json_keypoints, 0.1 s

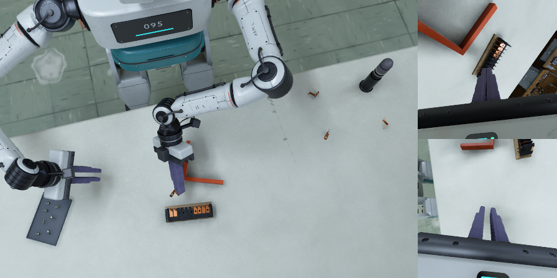R 427 -264 106, -7 45 -89, 92 -32 -24, 14. L 520 -28 80, 71 -5 -71, 61 55 57, 0. Base. Camera 727 7 1278, -27 7 -96, 22 97 1
{"right": {"points": [435.8, -317.6, 213.2, 411.5, -258.2, 110.4, 442.7, -269.2, 102.3]}, "left": {"points": [435.2, -22.1, 165.0, 526.0, -22.8, 86.1, 513.9, -33.9, 74.7]}, "base": [0.0, 0.0, 0.000]}

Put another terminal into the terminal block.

{"right": {"points": [436.3, -317.4, 212.8, 411.9, -258.7, 109.6, 443.0, -269.7, 101.5]}, "left": {"points": [452.5, -13.4, 165.6, 535.2, -9.7, 78.1, 525.0, -24.9, 70.1]}, "base": [-0.1, 0.0, 0.000]}
